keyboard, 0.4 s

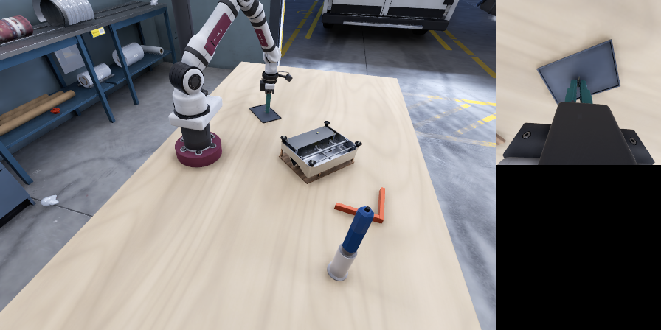R 89 568 1029, -3 100 1, 2 -1 100, 6. Camera 591, 0 66 75, 100 0 0

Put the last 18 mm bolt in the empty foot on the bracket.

> f4 w1 x1
